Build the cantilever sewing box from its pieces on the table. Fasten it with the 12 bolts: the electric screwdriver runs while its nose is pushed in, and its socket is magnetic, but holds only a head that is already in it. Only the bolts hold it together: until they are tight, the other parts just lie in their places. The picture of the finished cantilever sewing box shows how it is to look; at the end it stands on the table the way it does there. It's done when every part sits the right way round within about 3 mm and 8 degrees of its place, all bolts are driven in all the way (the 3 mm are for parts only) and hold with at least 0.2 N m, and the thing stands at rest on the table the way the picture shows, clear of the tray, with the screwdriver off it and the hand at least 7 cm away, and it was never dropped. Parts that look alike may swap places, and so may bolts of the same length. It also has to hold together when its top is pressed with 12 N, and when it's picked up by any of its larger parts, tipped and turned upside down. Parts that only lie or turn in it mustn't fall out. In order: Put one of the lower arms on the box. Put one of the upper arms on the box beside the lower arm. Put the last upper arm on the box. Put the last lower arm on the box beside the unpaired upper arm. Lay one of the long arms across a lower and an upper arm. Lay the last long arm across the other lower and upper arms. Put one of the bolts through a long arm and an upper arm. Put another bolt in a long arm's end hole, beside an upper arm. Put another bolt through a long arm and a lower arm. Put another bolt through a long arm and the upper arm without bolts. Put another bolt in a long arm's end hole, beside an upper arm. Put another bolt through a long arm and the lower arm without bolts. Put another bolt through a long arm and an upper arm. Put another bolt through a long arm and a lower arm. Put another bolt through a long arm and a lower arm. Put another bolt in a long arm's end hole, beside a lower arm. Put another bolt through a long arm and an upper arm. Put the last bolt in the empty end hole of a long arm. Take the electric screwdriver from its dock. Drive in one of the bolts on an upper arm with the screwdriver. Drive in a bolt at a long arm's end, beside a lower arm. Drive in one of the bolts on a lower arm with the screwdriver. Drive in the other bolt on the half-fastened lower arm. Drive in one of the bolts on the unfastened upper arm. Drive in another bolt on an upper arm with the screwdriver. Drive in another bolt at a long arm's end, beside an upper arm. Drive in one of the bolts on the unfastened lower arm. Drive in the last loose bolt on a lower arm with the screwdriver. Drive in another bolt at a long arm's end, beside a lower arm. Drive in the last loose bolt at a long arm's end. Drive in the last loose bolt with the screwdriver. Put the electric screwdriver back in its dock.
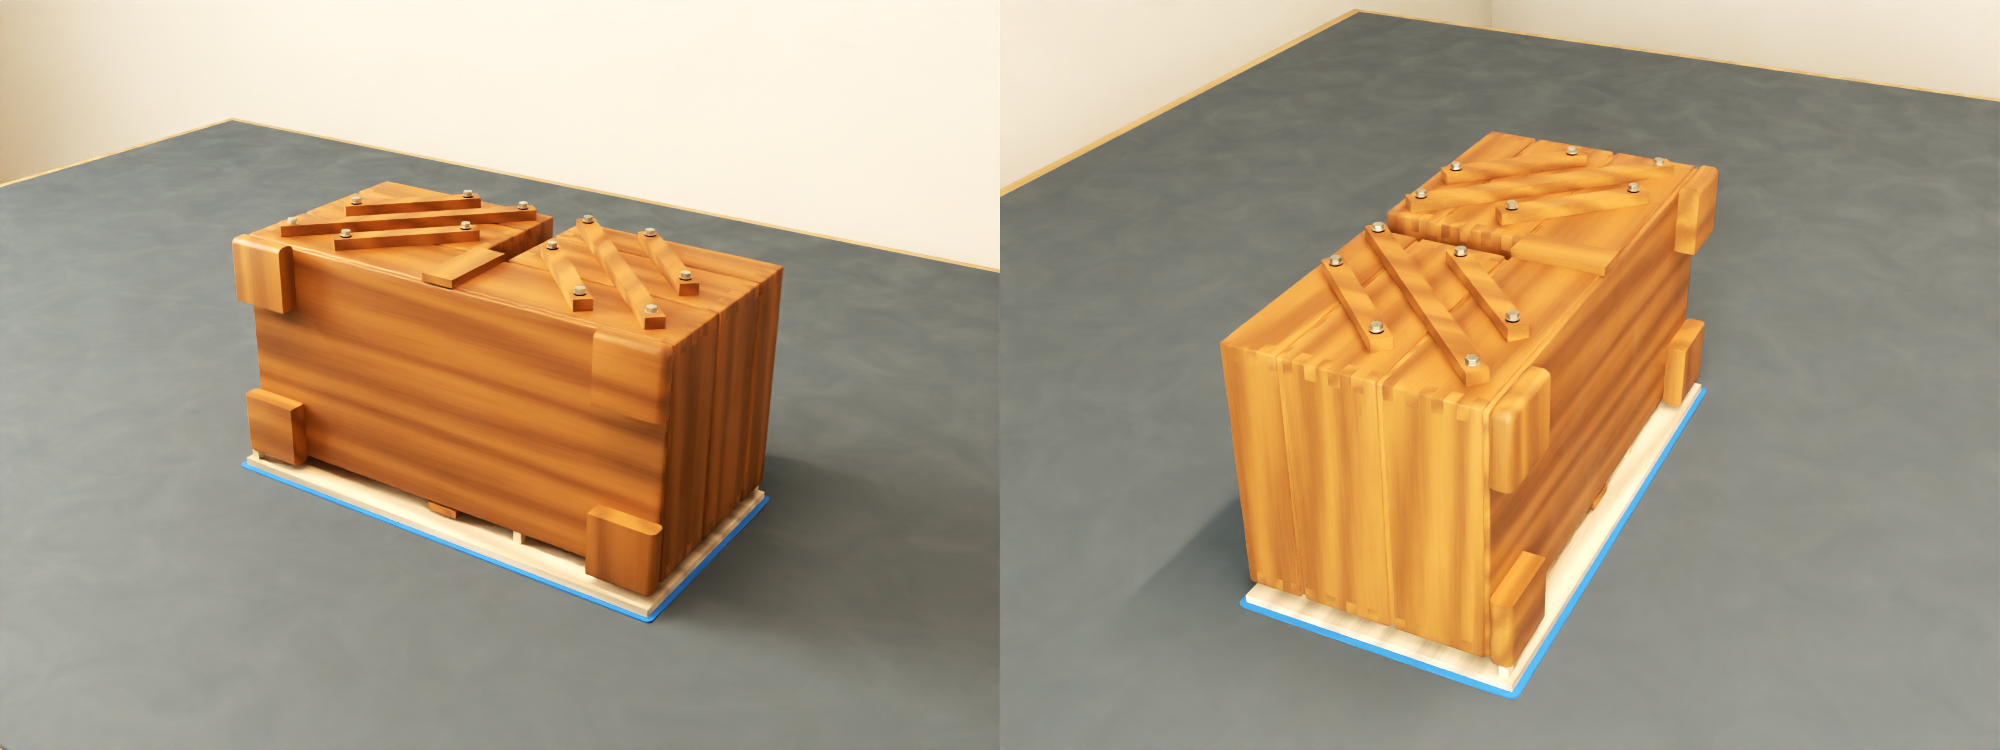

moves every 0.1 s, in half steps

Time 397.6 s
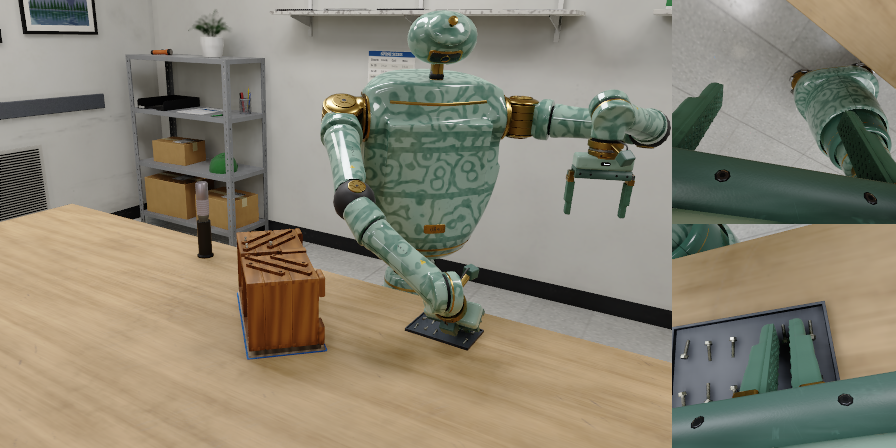C518 R571658531539567563586499449011e509591548 L639595544500600501402500518100e687556595

hold
hold
R498502501500500500489
hold
hold
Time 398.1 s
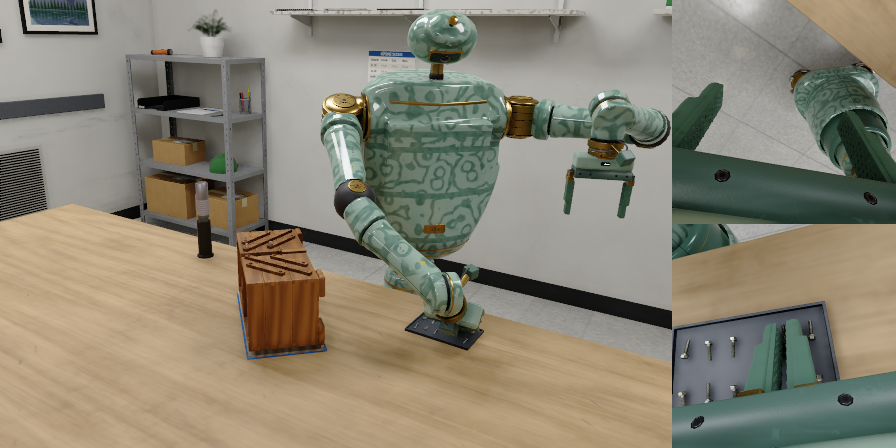C518 R571658531539567563586499449006e510591548 L639595544500600501402499518100e687556595

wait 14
R500498502
R498480501500500502500
R492460500501504506500
R476442498501514521500
R458432496504524534500
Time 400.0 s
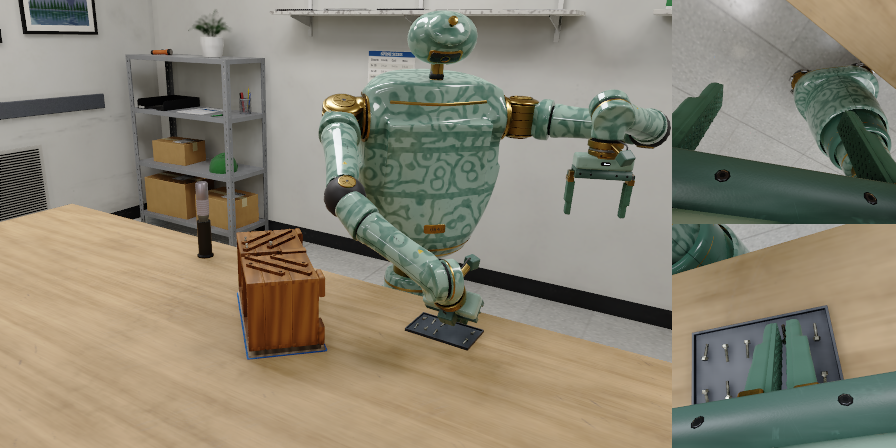C518 R569651531536570562583505445006e502587546 L639595544500600501402499518100e687556595

R446428493509530541500
R442428492510532546500
R440428494509534547500
R439428496507534547500
R437428495507532547500
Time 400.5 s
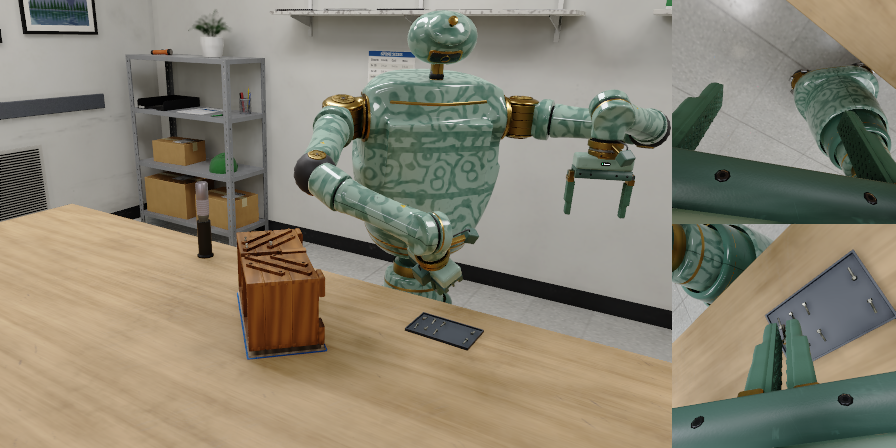C518 R554632529524578557554538425006e487573543 L639595544500600501402499518100e687556595

R439426496509532547500
R439424496509534547500
R439422496507534547500
R438424500507534547500
R438426500505534548500
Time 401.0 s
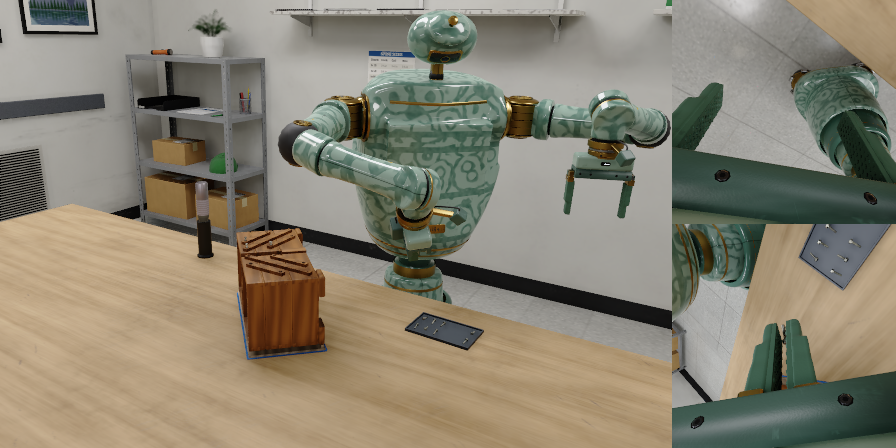C518 R538612528508582557509557418006e480557542 L639595544500600501402499518100e687556595

R439430498501534548500
R437440495497536547500
R430464493493536546500
R422488491489536545500
R414504490488536542500
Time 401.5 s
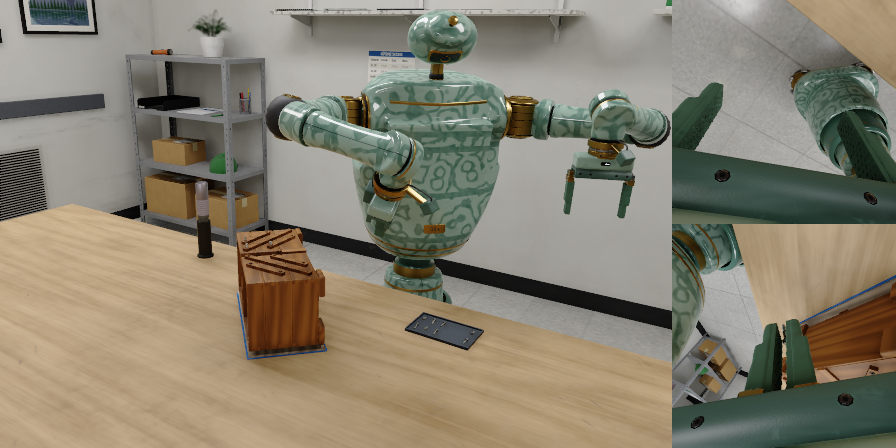C518 R520600527492584554460547421006e473545546 L639595544500600501402499518100e687556595

R410514491488536542500
R405518492485536544500
R405518492485536544500
R405520492485538544500
R410522491486536542500
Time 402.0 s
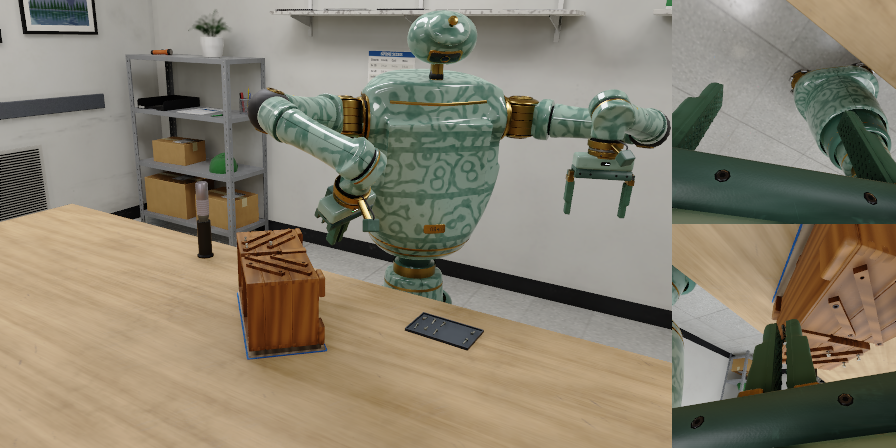C518 R496605524477584548423514438006e463543551 L639595544500600501402499518100e687556595

R424526492487530536500
R444528495490522526500
R469528499494512515500
R489524502
R500514502
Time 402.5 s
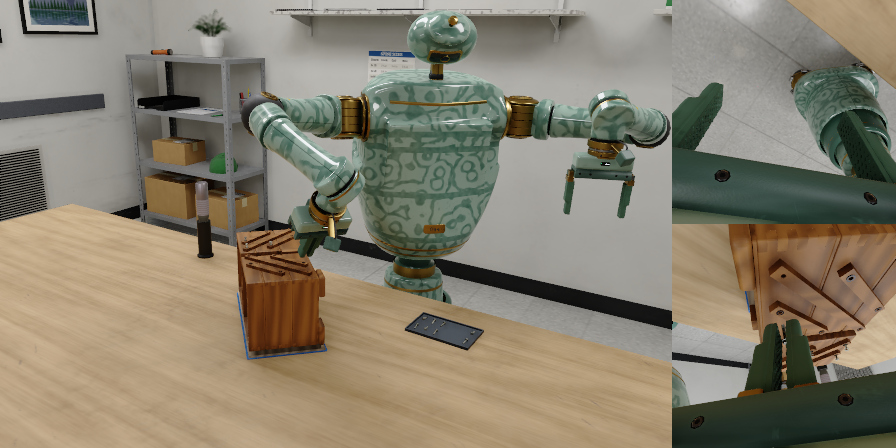C518 R484612523468582547412494452006e460546552 L639595544500600501402499518100e687556595

hold
hold
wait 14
R500500500
R498506501
R498508501
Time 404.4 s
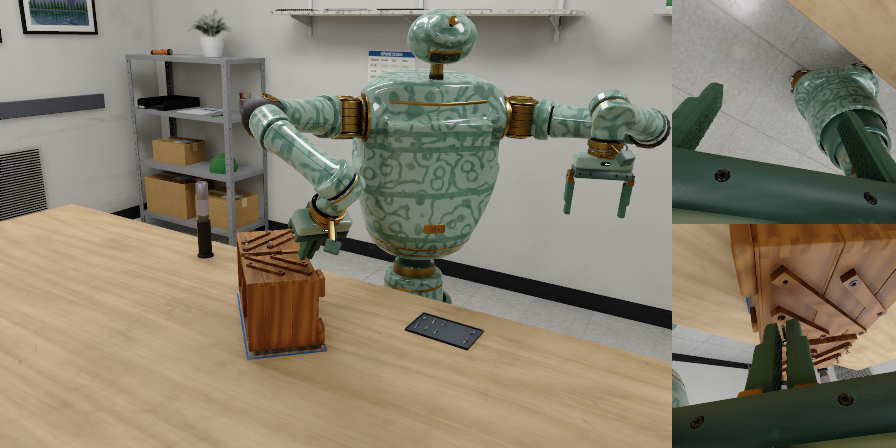C518 R484614523468582547413494452006e460547552 L639595544500600501402499518100e687556595

R500508502
R500504500
R500504502
R500504502
R500506502
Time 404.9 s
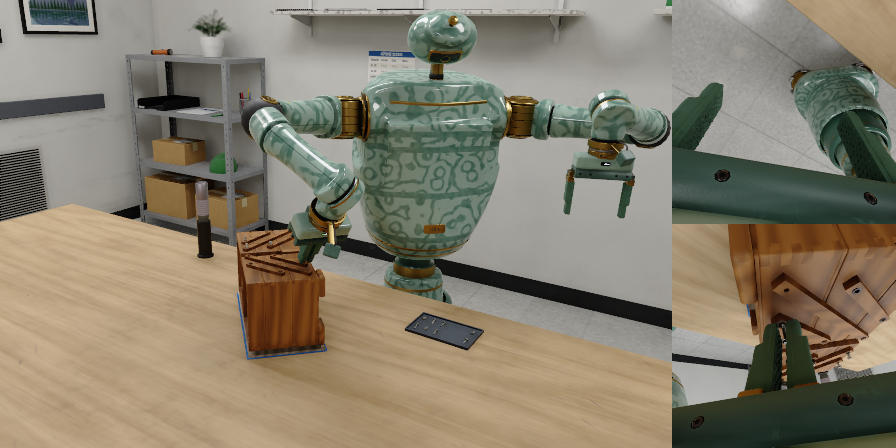C518 R484615523469582547413494452006e460547552 L639595544500600501402499518100e687556595

hold
hold
hold
hold
hold
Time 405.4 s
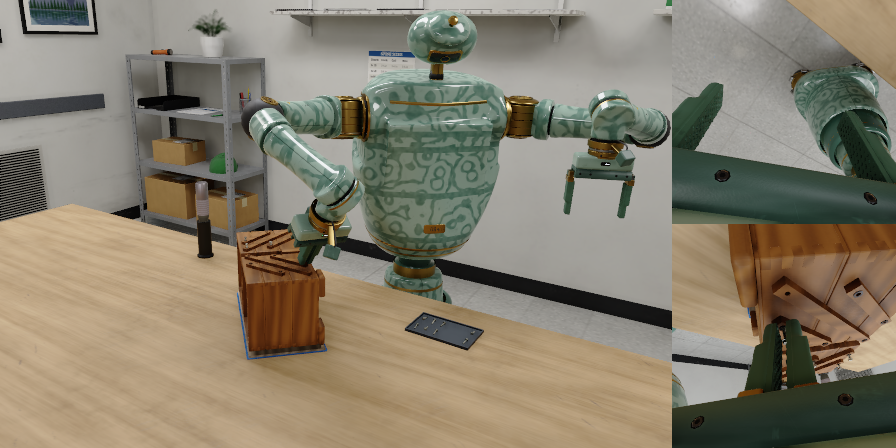C518 R484616523469582547413494452006e460548552 L639595544500600501402499518100e687556595

hold
hold
hold
hold
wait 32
R500500502
